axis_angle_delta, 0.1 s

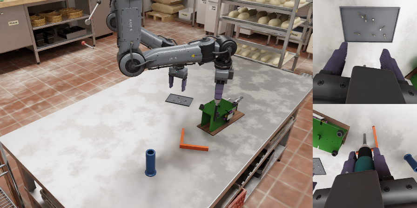R 386 -206 1042, 0 0 -100, -28 -96 0, 34. L 275 189 861, 0 0 -100, 81 -58 0, 69. Base. Camera 51 -1183 1616, 6 84 -53, 100 -7 1

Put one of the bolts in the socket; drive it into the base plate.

right position: 0.0 0.0 0.1; gripper: 2.5
left position: 0.3 0.0 -0.4; rotation: 0.00 0.00 1.00 17.0; gripper: 2.9
base: 0.0 0.0 0.0
